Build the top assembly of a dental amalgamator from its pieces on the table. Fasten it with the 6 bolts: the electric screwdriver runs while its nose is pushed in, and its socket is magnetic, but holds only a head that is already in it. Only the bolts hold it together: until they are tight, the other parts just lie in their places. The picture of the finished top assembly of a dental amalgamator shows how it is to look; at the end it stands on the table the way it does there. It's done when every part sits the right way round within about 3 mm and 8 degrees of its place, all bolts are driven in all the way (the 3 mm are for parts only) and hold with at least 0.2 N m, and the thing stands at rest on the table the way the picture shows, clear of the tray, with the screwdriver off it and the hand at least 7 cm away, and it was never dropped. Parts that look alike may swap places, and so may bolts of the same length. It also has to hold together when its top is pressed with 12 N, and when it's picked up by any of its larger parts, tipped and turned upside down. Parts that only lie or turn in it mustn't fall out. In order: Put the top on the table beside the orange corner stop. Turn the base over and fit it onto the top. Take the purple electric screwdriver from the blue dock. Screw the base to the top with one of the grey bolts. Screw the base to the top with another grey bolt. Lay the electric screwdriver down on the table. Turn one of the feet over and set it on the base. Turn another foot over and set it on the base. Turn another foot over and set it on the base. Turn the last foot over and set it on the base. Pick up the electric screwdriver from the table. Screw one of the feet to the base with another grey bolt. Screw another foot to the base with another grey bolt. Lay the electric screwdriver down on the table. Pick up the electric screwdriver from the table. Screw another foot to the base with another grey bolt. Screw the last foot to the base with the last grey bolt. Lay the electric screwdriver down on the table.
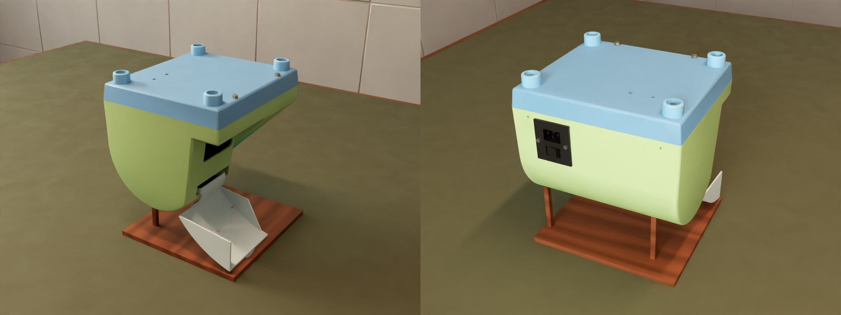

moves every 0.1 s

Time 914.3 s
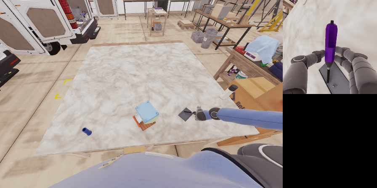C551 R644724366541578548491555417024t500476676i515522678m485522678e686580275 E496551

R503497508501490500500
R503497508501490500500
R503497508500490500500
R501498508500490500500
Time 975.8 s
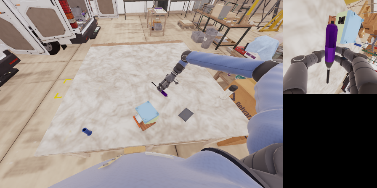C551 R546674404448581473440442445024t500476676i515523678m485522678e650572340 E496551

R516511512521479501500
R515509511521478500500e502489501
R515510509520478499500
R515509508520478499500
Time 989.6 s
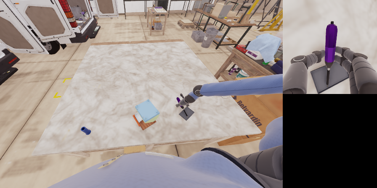C551 R606719389511593536593478530024t500476676i515523678m485522678e670565319 E496551

R506496495501504499500
R506499498501506500500
R508498501500508500500
R508497502500509500500
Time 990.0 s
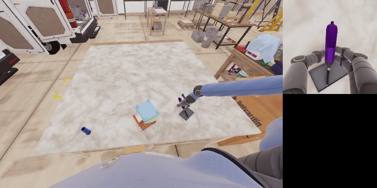C551 R609719389514593535595477521024t500476676i515523678m485522678e670565318 E496551

R508497502501510500500
R509498502501510500500
R509498501500509500500
R509498500500509500500
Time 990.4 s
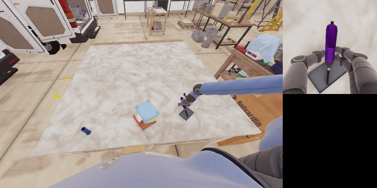C551 R613719390519593533597478507024t500476676i515523678m485522678e670566319 E496551

R508497499500510499500
R508497499500510499500
R509497499501509499500
R510498499501509500500
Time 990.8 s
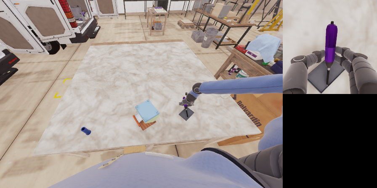C551 R618719389524592530597477494024t500476676i515523678m485522678e669566319 E496551

R509497499500510500500
R509497498500510500500
R508497498500509499500
R508497497500509499500
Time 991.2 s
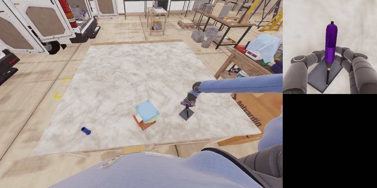C551 R622719389527593526596477482024t500476676i515523678m485522678e668567320 E496551

R508497497501509500500
R508498496501509500500
R508498496500509499500
R508498496500510499500
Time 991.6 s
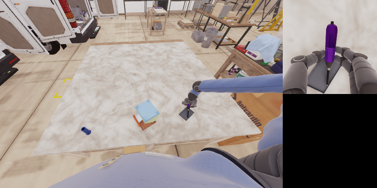C551 R626719388531593522592477467024t500476676i515523678m485522678e668567320 E496551

R508498495500510500500
R507498494500509500500
R508497494500509499500
R508497494500509499500
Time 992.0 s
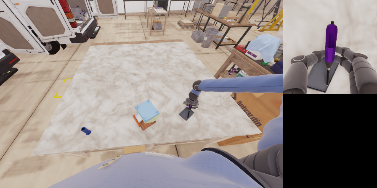C551 R630719385534593517586477455024t500476676i515523678m485522678e668568320 E496551

R507497494500509499500
R506498493500509500500
R506498493500509500500
R506498492500509499500
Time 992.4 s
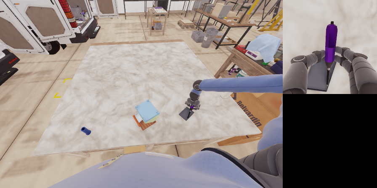C551 R633719383535593513580477445024t500476676i515523678m485522678e668569320 E496551

R505497492500509499500
R505497491500509499500
R504497491501509500500
R503498491501508500500
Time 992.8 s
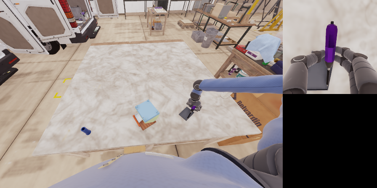C551 R636719379537593508571478434024t500476676i515523678m485522678e669569319 E496551

R500497491500506499500
R498497492499504499500e497499503
R496497494
R496498496m500477491
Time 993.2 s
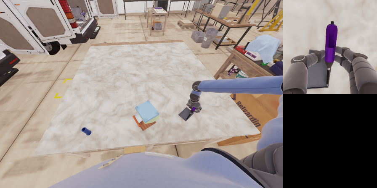C551 R635722377538592506568477430024t500476676i515523678m485522678e668571320 E496551

R496498497
R497497498499500499500
R498498499497502496500
R498498500497502496500
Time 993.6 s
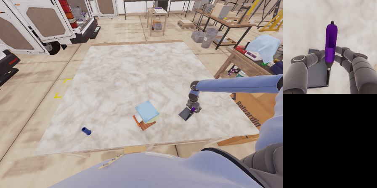C551 R634721377540591503566473430024t500476676i515522678m485522678e666572323 E496551

hold
R499498498502499502500
R499498496506497506500
R501497496508496508500
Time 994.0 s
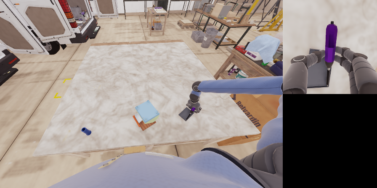C551 R635722376536593507569479431024t500476676i515523678m485522678e668571319 E496551

R502496497507496507500
R502495500505497505500
R502494505
R503494506
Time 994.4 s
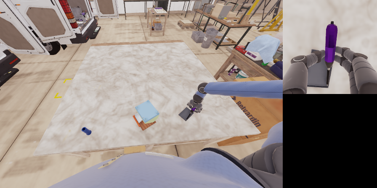C551 R635720378530594514572487432024t500476676i515523678m485522678e674570311 E496551

R503494505
R503495502
hold
hold
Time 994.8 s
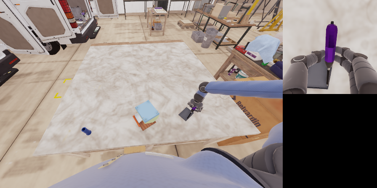C551 R637720379530594514572487432024t500476676i515523678m485522678e674569310 E496551

hold
hold
hold
hold
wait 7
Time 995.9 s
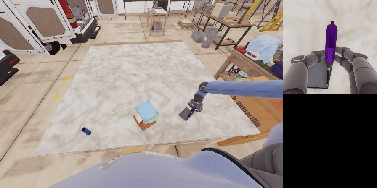C551 R637720379530594514572487432024t500476676i515523678m485522678e674569310 E496551

hold
hold
hold
hold
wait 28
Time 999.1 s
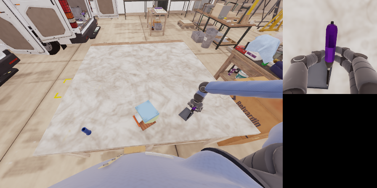C551 R637720379530594514572487432024t500476676i515523678m485522678e674569310 E496551

hold
hold
hold
hold
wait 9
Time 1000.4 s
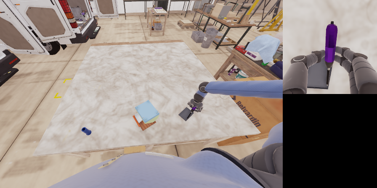C551 R637720379530594514572487432024t500476676i515523678m485522678e674569310 E496551

hold
hold
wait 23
R499496499
R498493499
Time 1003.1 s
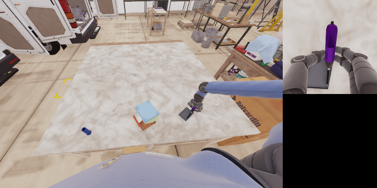C551 R637720379530594514572487432024t500476676i515523678m485522678e674569310 E496551

R496490500500502501500
R492488503501505503500
R487488508502509505500
R481488512502513508500
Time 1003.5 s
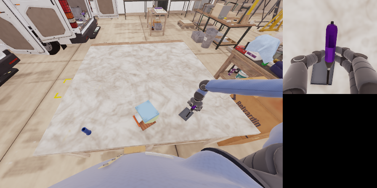C551 R634716380527595513567491427024t500476676i515523678m485522678e675568310 E496551

R473491516503518511500
R468495518503522512500e493503512
R464497520502524513500
R463497521502525515500
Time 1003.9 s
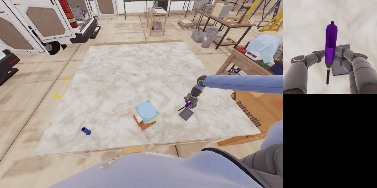C551 R621714388514598511543504410024t500476676i515523678m485522678e672568314 E496551

R463496519501525515500
R465495518500525514500
R464494517499526514500
R463493515497526515500e493507508
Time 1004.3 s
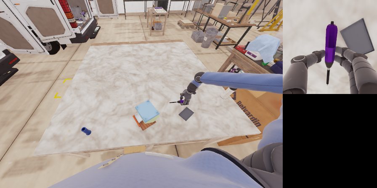C551 R605713397497600509504509400024t500476676i515523678m485522678e669572318 E496551

R463492514496525515500
R464491513496525514500
R464489513494525514500
R464488511493524514500
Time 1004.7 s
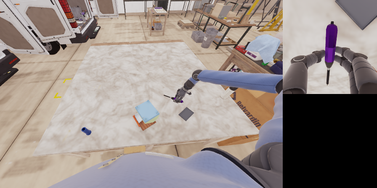C551 R590711403479597506466499406024t500476676i515523678m485522678e666576321 E496551

R465488511492525514500
R466487509491524514500e496509503
R466484507490523514500
R466482506489523514500
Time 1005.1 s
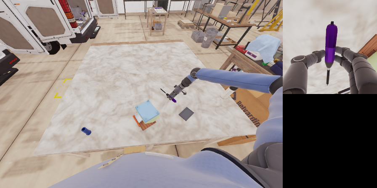C551 R574705407461592504438477425024t500476676i515523678m485522678e664579323 E496551

R467481505487523514500
R468481503486522514500
R469479502486521514500
R470478500485520514500
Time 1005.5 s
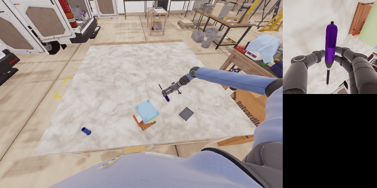C551 R560697410444583503425451456024t500476676i515523678m485522678e663584322 E496551

R471477498483520513500e499509498
R471476498482519513500
R471475497481518514500
R472476494480518514500
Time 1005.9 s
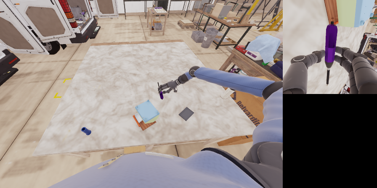C551 R547687409430571500429430493024t500476676i515523678m485522678e663588321 E496551

R474476493480517513500i500477491
R476475492479515513500
R477473490478514513500
R477472488477513513500
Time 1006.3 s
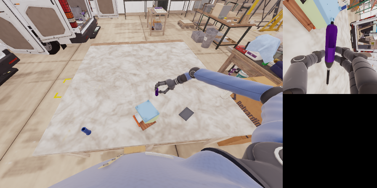C551 R537677406417556498446422532024t500476676i515523678m485522678e664593317 E496551

R477471487477512513500e502511490
R478470485476511512500
R480469484475510512500
R480469482475509512500
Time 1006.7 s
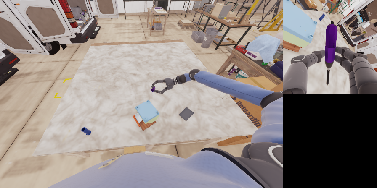C551 R527665401408540496468433566024t500476676i515523678m485522678e665598312 E496551

R482469480474508512500
R484469477474506512500
R486469475473505512500
R487468474473503511500
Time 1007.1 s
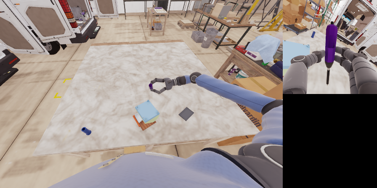C551 R521651392403522494485460590024t500476676i515523678m485522678e667605305 E496551

R489471474474502510500e504511483
R491477476477501509500
R493485479481500508500
R494494483486500506500
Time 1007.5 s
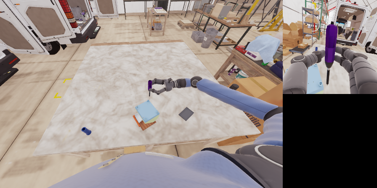C551 R517642382401507490490491599024t500476676i515523678m485522678e668610298 E496551

R495502489491500504500
R497507494
R498507498499500501500
R499506499
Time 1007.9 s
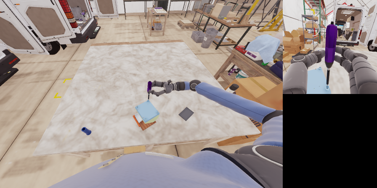C551 R516644379401502490490499600024t500476676i515523678m485522678e667613296 E496551

R499503499
hold
hold
hold
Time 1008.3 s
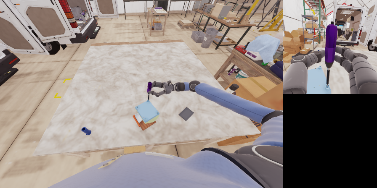C551 R516645379400502490490499600024t500476676i515523678m485522678e667613296 E496551

hold
hold
hold
hold
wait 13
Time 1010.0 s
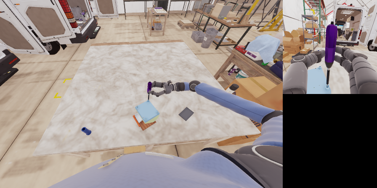C551 R516645379400502490490499600024t500476676i515523678m485522678e667613296 E496551

hold
hold
hold
hold
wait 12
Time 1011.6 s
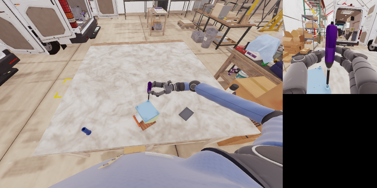C551 R516645379400502490490499600024t500476676i515523678m485522678e667613296 E496551

hold
hold
hold
hold
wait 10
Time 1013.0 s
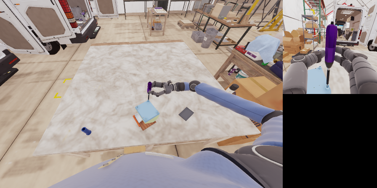C551 R516645379400502490490499600024t500476676i515523678m485522678e667613296 E496551

hold
hold
hold
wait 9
R499499499
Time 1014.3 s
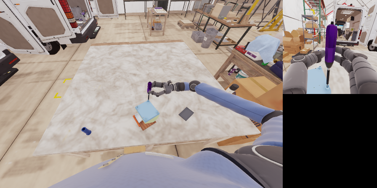C551 R516645379400502490490499600024t500476676i515523678m485522678e667613296 E496551

R498500499
R498502499
R498503498
R499503498
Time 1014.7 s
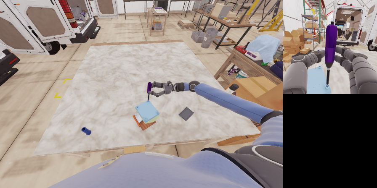C551 R516647379401502490490499600024t500476676i515523678m485522678e667614296 E496551

R499502499
R499501499
R499500499
R499500499
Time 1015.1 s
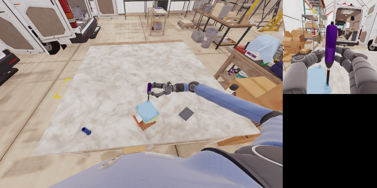C551 R516648379400502490490499600024t500476676i515523678m485522678e666614296 E496551

R499500499
R499500498
R499501498
hold
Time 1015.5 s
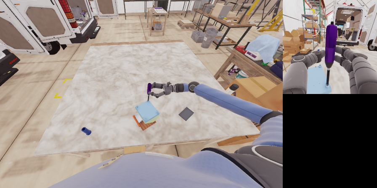C551 R516649379400502490490499600024t500476676i515523678m485522678e666615296 E496551

R498500498
R498500498
R499500498
R500500499
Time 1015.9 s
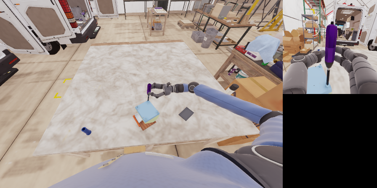C551 R515650379401502490490499600024t500476676i515523678m485522678e666615296 E496551

R499501499
R499501499
R499498499
hold
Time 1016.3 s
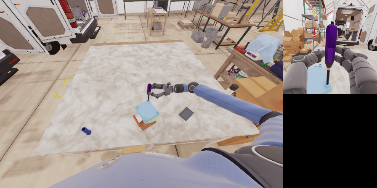C551 R516650379400502490490499600024t500476676i515523678m485522678e666615296 E496551

hold
hold
hold
hold
hold
hold
R499499499
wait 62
R500499500
R500498501
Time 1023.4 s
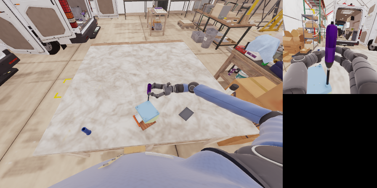C551 R516650380400502490490499600024t500476676i515523678m485522678e666615297 E496551

R499498501
R499498501
Rt500529486
hold
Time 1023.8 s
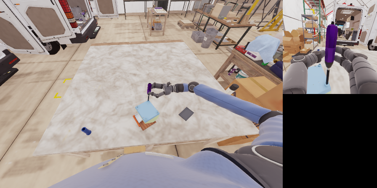C551 R516650380400502490490499600024t500476676i515523678m485522678e666615297 E496551

R499499499
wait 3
R499498498
R498498496
R498499496
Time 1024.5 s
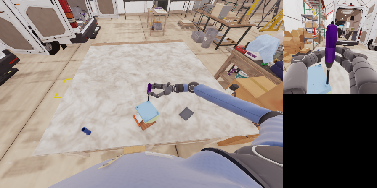C551 R516650380400502490490499600024t500477676i515523678m485522678e666615297 E496551

R498499497
hold
R499499498
hold
hold
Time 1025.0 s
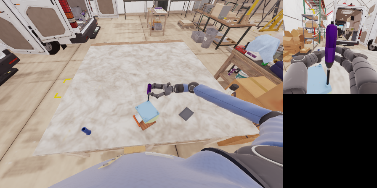C551 R516650379400502490490499600024t500477676i515523678m485523678e666615296 E496551

Re487533486
hold
hold
hold
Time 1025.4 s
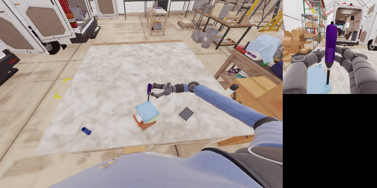C551 R516650379400502490490499600024t500477676i515523678m485523678e663623293 E496551

hold
hold
hold
hold
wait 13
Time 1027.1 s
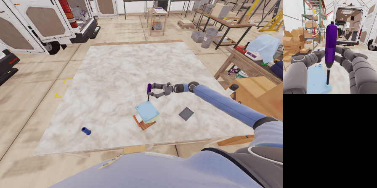C551 R516650379400502490490499600024t500477676i515523678m485523678e663624293 E496551

hold
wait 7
Rt500528487
hold
hold
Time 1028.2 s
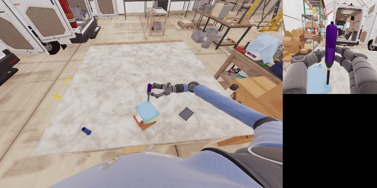C551 R516650379401502490490499600024t500477676i515523678m485523678e663624293 E496551

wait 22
R499500499
R499501499
hold
hold
hold
R499501498
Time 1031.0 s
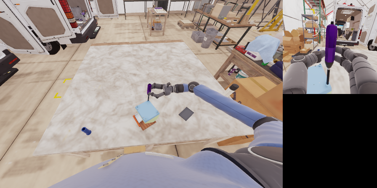C551 R516650380400502490490499600024t500477676i515523678m485522678e662624293 E496551

hold
hold
R499501499
Ri500476490
